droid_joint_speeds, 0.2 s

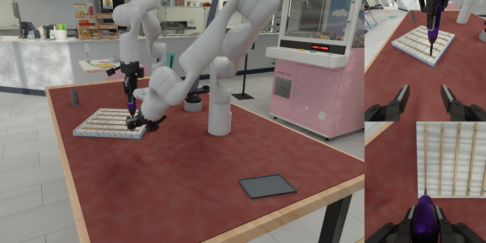R joints 59 49 7 55 -5 75 -87, 408 193 175, 2 0 -100, -56 -83 -1, 35. L joints -66 57 -47 101 -7 60 121, 434 380 119, 0 -77 -64, -100 0 0, 60. Camera 730 1251 489, -44 -82 -36, -88 47 0

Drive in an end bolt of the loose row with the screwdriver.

[0.00, 0.00, 0.00, 0.00, 0.00, 0.00, 0.00, 1.00, 0.00, 0.00, 0.00, 0.00, 0.00, 0.00, 0.00, 0.29]
